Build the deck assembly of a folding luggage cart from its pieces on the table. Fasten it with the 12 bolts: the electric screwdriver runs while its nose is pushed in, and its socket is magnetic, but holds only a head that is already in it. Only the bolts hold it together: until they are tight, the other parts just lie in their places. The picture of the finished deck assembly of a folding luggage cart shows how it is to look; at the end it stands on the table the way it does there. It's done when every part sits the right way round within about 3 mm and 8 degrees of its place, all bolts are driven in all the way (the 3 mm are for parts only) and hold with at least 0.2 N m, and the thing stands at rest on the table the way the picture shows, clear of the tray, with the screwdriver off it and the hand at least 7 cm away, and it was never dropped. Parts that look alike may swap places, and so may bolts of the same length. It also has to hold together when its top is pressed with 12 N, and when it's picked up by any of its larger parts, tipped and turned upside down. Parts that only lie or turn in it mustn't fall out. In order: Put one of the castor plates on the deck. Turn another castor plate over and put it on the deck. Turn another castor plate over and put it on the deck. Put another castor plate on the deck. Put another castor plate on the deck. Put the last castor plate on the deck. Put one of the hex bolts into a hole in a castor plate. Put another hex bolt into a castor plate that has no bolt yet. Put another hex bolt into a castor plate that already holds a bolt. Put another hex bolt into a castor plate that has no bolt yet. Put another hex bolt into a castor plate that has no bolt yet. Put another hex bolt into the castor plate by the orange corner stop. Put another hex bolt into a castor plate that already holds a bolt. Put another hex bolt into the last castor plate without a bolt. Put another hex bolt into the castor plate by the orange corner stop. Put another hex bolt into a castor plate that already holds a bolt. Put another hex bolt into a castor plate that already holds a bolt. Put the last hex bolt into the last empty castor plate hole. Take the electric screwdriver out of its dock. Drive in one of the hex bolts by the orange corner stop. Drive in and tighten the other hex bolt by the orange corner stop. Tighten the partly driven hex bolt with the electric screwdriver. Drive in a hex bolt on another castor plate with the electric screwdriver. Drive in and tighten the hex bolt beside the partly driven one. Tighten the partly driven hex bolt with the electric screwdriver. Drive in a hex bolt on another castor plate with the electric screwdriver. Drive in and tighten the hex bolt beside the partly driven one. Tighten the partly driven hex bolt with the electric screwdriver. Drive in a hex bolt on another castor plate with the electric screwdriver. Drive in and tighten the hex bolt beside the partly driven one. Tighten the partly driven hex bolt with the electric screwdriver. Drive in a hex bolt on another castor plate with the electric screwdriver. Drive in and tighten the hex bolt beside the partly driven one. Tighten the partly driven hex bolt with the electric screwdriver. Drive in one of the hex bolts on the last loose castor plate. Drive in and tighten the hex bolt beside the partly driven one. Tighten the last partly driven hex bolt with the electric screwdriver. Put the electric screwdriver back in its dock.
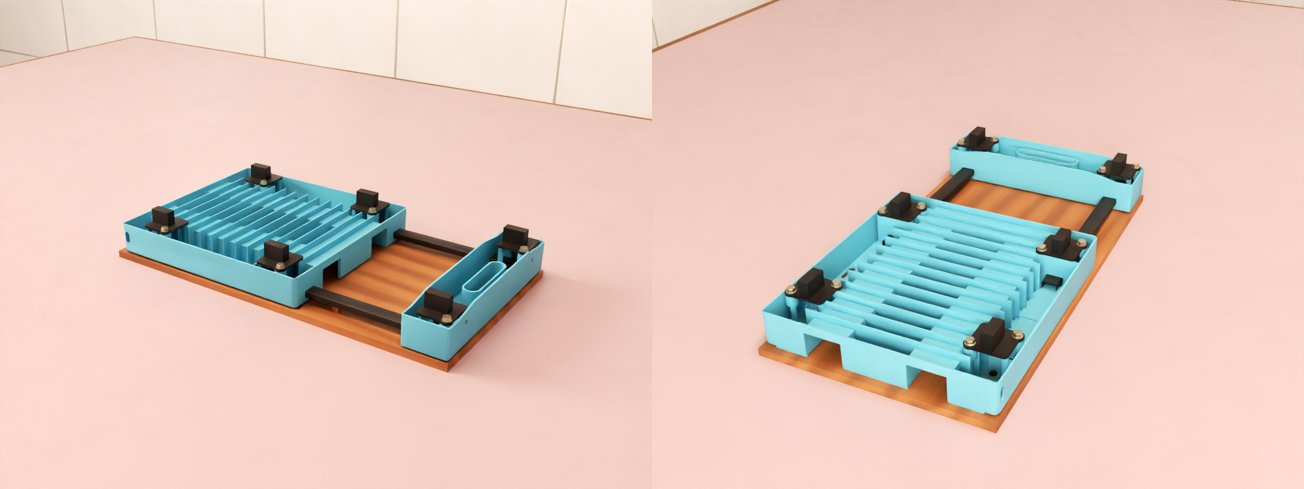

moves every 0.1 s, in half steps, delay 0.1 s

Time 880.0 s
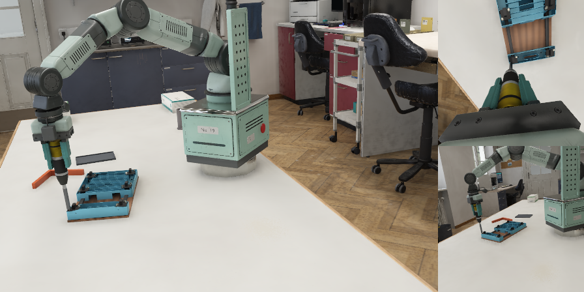C518 R381612555501600504600498507034e427519610

R503502508495500502500
hold
R501502503497500501500
R501506503
R501508503
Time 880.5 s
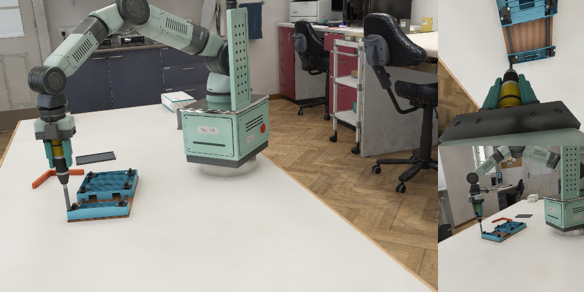C518 R381612557500600500600500507034e427516613

R500508500
hold
hold
hold
R500506500
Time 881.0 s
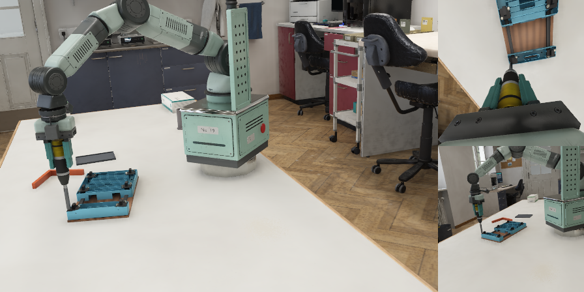C518 R381612557500600500600500507034e427516613

hold
hold
R500506500
hold
hold
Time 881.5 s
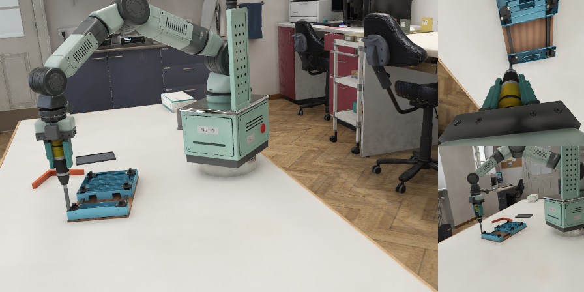C518 R381613557500600500600500507034e427516613

R500506500
hold
hold
R500506500
hold
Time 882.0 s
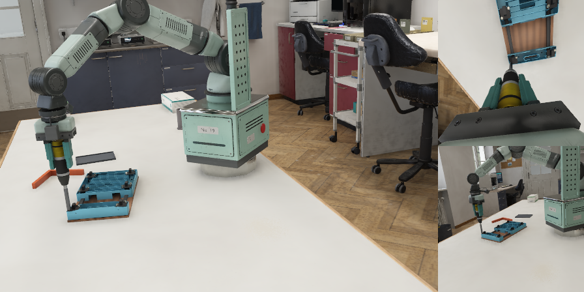C518 R381613557500600500600500507034e427516613

hold
R500506500
hold
hold
R499506502
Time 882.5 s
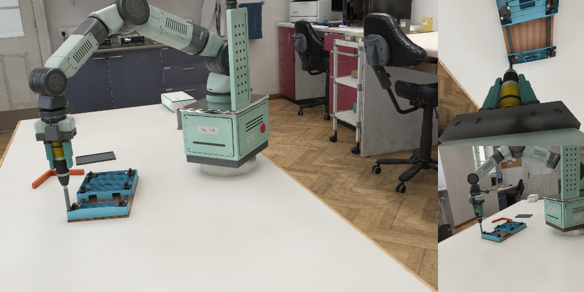C518 R381613557500600500600500507034e427517613

hold
R500506500
hold
R500506500
hold
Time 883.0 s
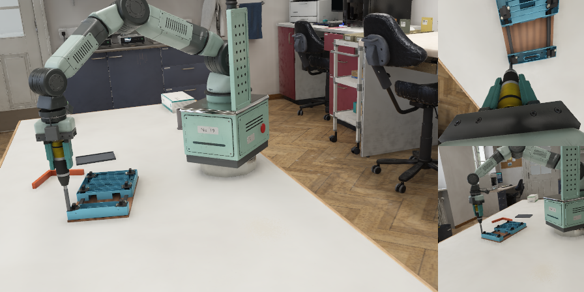C518 R381613557500600500600500507034e427517613

hold
R500506500
hold
hold
R500506500
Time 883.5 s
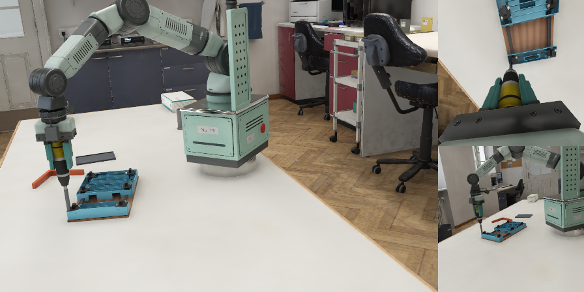C518 R381613557500600500600500507034e427517613

hold
hold
hold
hold
R500508500
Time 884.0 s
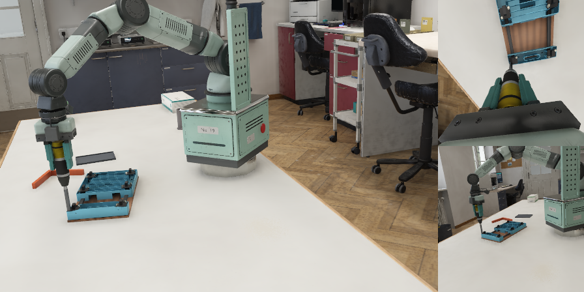C518 R381613557500600500600500507034e427517613

hold
hold
hold
hold
hold
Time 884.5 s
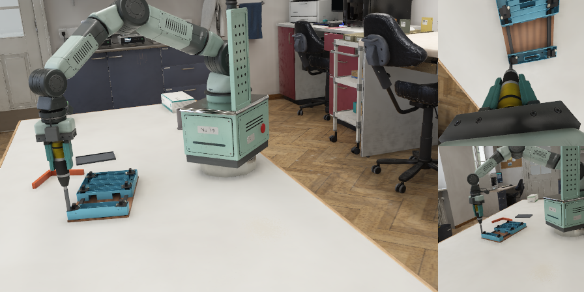C518 R381614557500600500600500507034e427517613

hold
hold
R499502502
R499500502
R500498500
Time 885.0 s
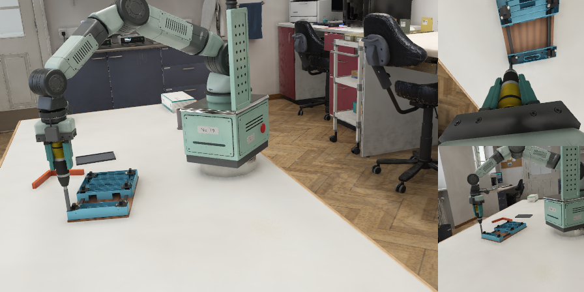C518 R381613557500600500600500507034e427517613

R500498500
hold
hold
hold
hold
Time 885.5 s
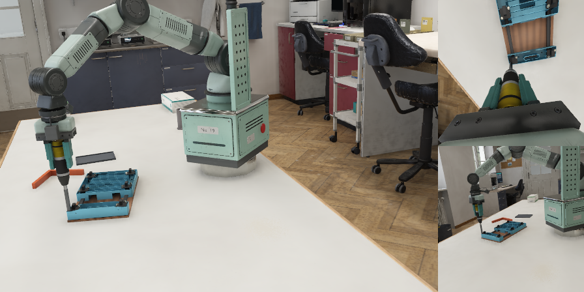C518 R381613557500600500600500507034e427516613

hold
hold
hold
hold
hold
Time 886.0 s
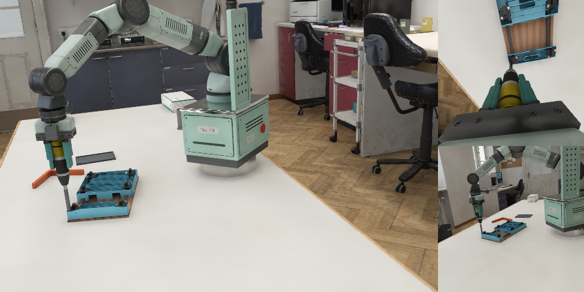C518 R381613557500600500600500507034e427516613

hold
hold
hold
hold
hold
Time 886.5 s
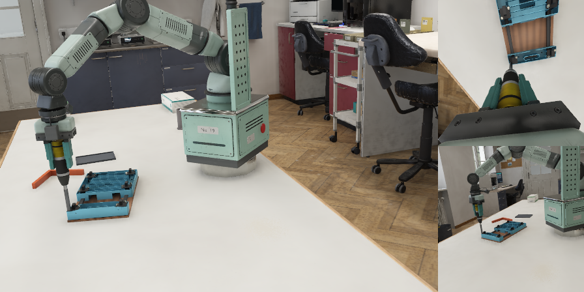C518 R381613557500600500600500507034e427516613

hold
R504500500
R508500497503500503500
R514502493505500509500
R521502491507502514500
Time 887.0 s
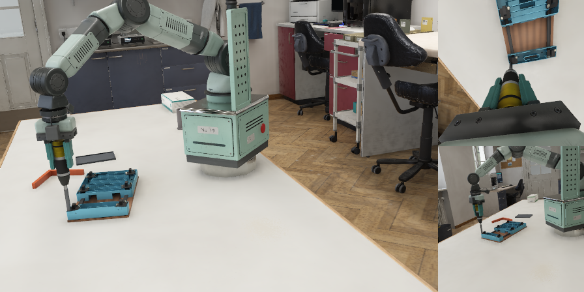C518 R382613557498600500600502507034e428516612

R523502490507500516500
R523504490507500516500
R522504489507500514500
R522504489507500514500
R522506489509500515500
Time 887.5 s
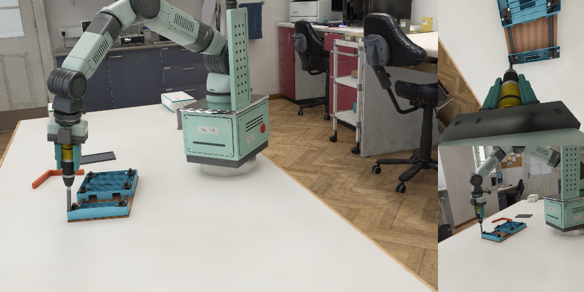C518 R387613554482598508598517508034e437511605

R523508490508500516500
R523508492507500516500
R521508491507500514500
R521510491507500514500
R521508491507500514500
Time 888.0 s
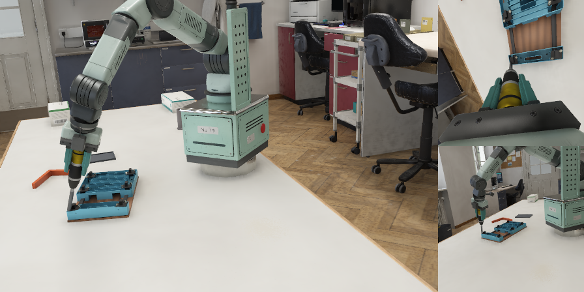C518 R392615552466593516594533510034e448510596

R521506491507500514500
R518500492506502511500
R510490497503502508500
R504480500501500503500
R498474506498500495500
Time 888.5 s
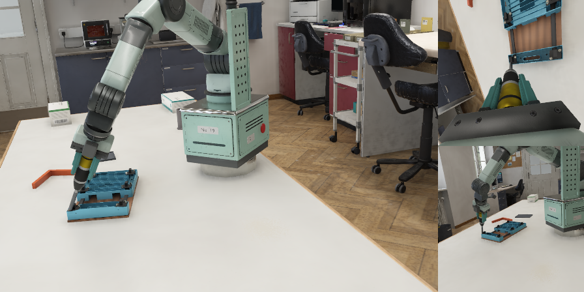C518 R397616550455587521589543512034e456511589

R494472509496500490500
R486476514492502484500
R482482517488502476500
R477484521485502472500
R477486521485500472500
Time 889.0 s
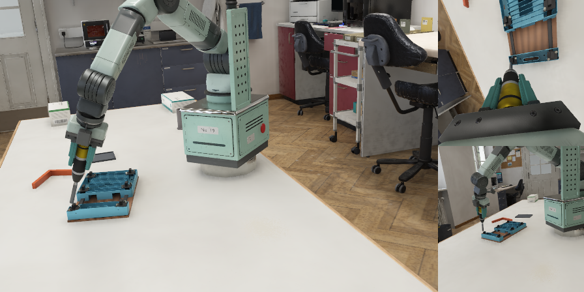C518 R394610552466593516594533509034e450506597

R477490519486500471500
R478492517488500471500
R480496518487498473500
R482498517488498476500
R488498513492498482500
